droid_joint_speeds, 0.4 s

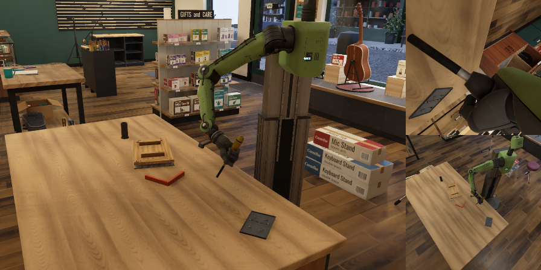R joints -43 51 87 33 -73, 334 -418 148, 98 -17 -9, 10 87 -48, 0, tips 35 64 102, 20 39 66, 5 37 66, -9 35 60. Torso joints 833. Base. Camera 1626 -782 750, -92 18 -34, 18 98 1

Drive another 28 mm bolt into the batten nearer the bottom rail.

[-0.02, 0.09, 0.28, -0.21, 0.02, 1.00, 0.000, 0.000, 0.000, 0.000, 0.000, 0.000, 0.000, 0.000, 0.000, 0.001, 0.002, 0.002, -0.002, 0.000, 0.000, -0.009]
